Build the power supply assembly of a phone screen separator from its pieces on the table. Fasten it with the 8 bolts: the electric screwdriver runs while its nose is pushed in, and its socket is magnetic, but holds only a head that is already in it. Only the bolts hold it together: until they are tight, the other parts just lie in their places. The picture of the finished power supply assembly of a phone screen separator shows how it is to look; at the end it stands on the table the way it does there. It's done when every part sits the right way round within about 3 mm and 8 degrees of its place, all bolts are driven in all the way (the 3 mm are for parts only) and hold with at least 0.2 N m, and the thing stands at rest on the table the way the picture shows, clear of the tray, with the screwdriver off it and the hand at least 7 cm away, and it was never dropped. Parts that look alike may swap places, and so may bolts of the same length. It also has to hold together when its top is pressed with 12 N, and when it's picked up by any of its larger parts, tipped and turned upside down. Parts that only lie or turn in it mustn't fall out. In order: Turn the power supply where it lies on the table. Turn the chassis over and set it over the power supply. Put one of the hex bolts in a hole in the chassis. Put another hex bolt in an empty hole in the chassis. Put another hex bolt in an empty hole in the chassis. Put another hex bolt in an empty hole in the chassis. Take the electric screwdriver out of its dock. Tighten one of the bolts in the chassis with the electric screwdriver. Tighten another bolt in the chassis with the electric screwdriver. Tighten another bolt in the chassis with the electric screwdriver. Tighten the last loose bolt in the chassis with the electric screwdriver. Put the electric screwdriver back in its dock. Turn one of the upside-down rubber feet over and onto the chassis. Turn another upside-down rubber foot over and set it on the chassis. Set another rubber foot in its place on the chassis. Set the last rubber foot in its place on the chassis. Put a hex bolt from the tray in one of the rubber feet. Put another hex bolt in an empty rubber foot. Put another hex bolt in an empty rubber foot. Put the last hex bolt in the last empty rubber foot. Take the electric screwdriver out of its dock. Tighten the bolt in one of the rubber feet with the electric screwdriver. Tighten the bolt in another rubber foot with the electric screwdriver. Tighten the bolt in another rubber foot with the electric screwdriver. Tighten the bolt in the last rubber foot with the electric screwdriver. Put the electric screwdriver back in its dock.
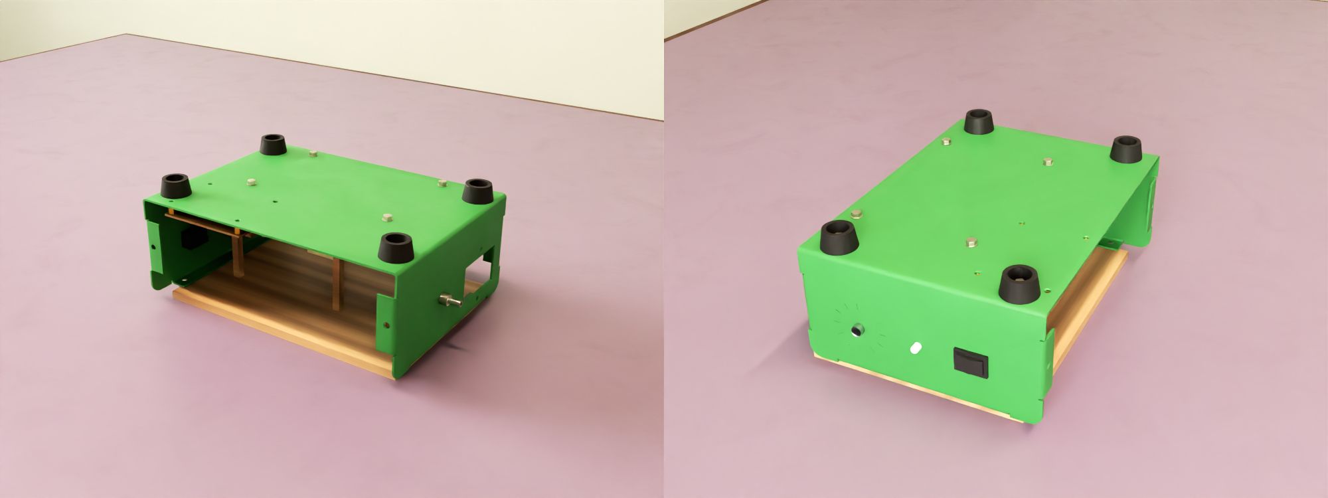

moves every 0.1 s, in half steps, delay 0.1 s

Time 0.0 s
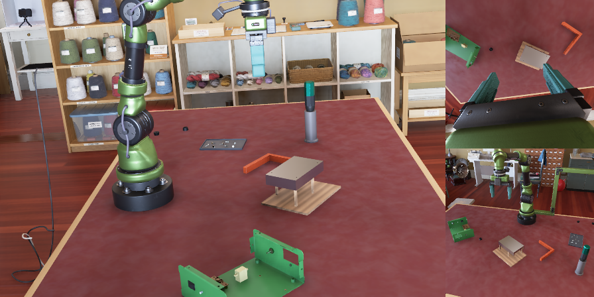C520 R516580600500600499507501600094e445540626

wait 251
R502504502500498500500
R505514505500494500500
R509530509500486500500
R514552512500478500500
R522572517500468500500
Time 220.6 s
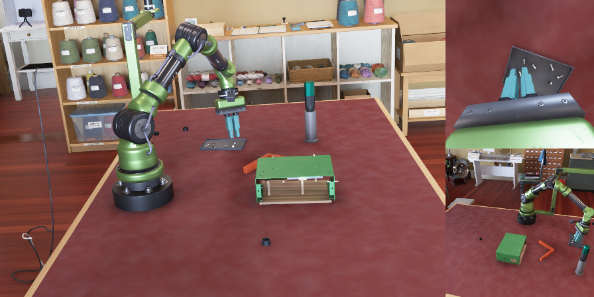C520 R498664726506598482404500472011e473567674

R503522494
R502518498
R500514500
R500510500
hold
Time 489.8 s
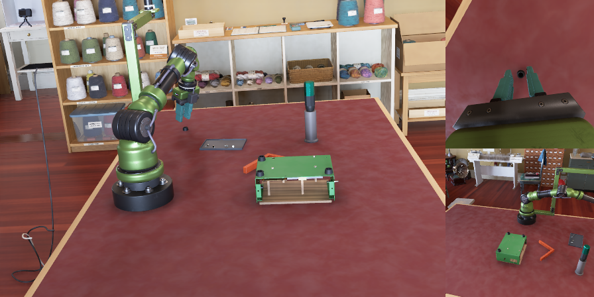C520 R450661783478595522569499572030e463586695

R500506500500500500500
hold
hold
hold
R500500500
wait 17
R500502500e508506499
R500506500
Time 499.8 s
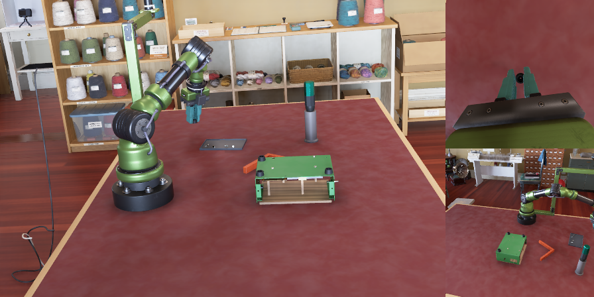C520 R462658767483596523581500558019e476580682

R564488411494530499500
R564488411494530497500
R564490411494530497500e509458430
R566490411494530499500
R566490413496528499500
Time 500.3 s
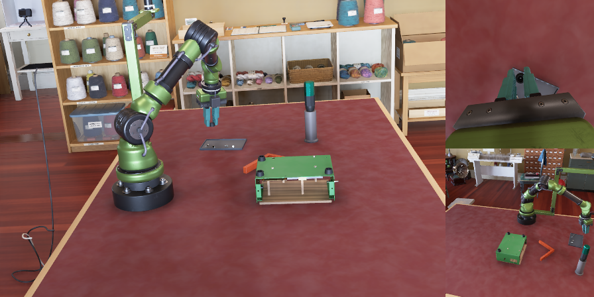C520 R480655743491597523594501534019e481566663

R566490413496528497500
R564490411496530497500
R565490409496530497500e489472438
R565490409498530500500
R565490409498530500500
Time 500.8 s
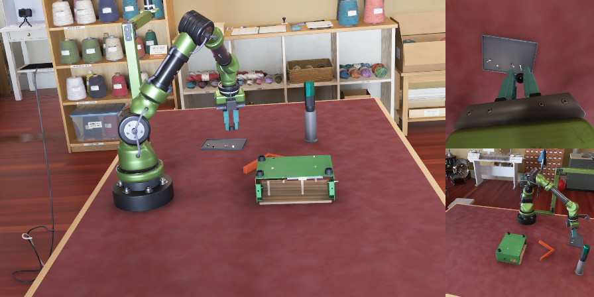C520 R498653720499598522600500507019e479557645

R565490409498530498500
R566488409498530498500
R566488409500530498500
R564488411500530498500e485490453
R564486411500528498500
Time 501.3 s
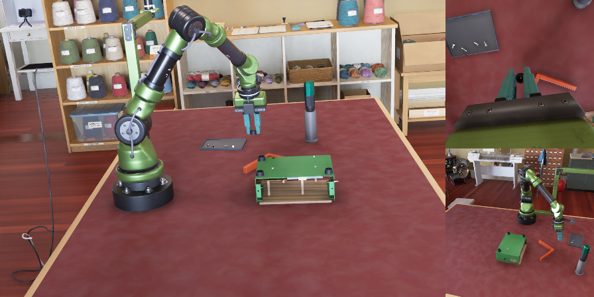C520 R515650695506598521598499479019e474552631

R564486411500528498500
R564486413501530496500
R564488413503530496500
R564490411502530498500
R565490409502530498500e503508464
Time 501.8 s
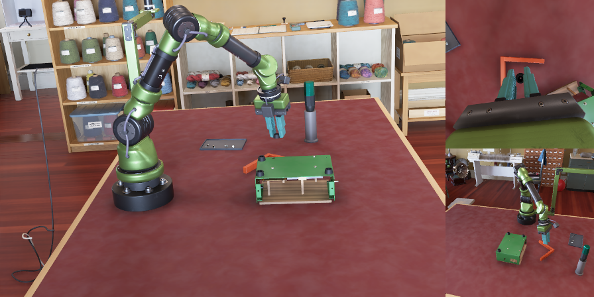C520 R533646671514597520589497454019e471550622

R564488411505530497500
R566488409505530497500
R567488407505530497500
R567490407505530497500
R564496415505526497500
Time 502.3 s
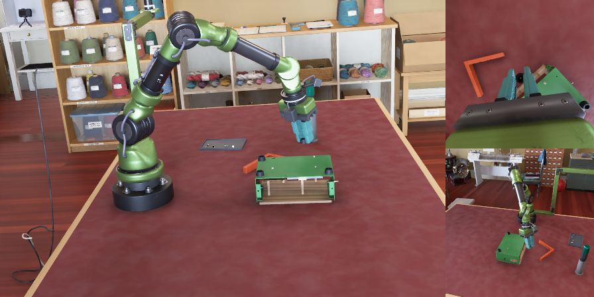C520 R550643647521596519572498431019e472553613

R554504425504524499500
R541512444502520498500e518522476
R527518466502512498500
R515520484500506498500
R503516492
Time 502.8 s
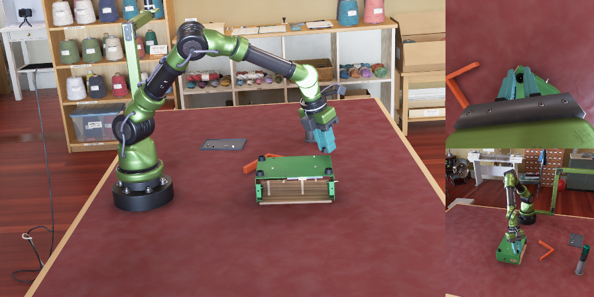C520 R562646632525595518559500420019e477559607

R498510500
hold
R500502502
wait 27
R500502498
hold
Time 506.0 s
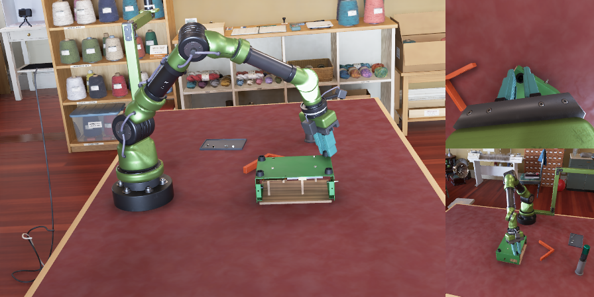C520 R562647631526595518559499419019e478560607

R500504498
R500506500
R498506500
R498504500
hold
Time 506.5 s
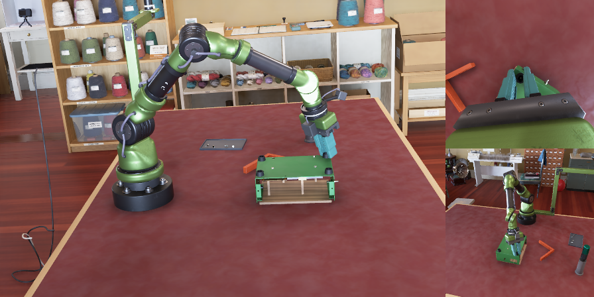C520 R562649631526595518559499419019e479560606

R500502500
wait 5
R500500500500500500515
R500500500500500500508
hold
hold
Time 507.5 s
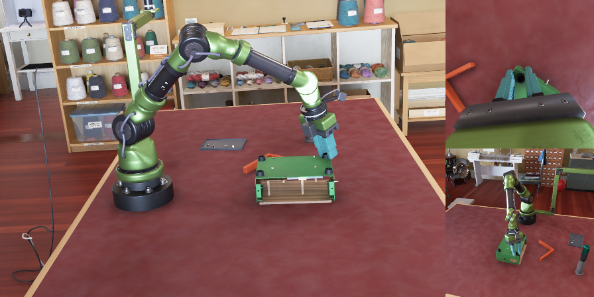C520 R562649631526595518559499419032e479560606

hold
hold
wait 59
R500496500
R500490500
R500478500
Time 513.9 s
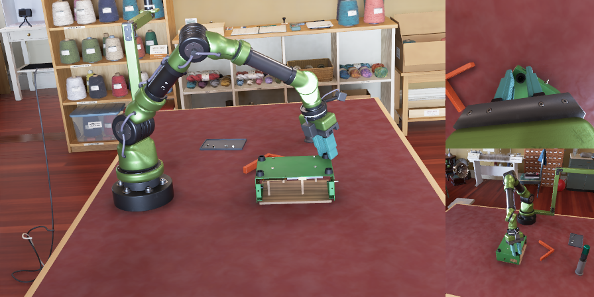C520 R562649631526595518559499419027e478560606

R497468504500498500503
R488462510500494500500
R477464521498490502495
R460478538498482502500
R449494559496474501488
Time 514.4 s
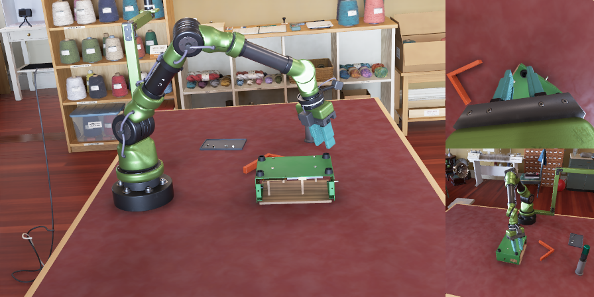C520 R559641633525595518562499422030e475556608

R439508570495468503500
R431516579495464503495e486486514
R427520578495464503500
R427518578495464503500
R431514581497464504500
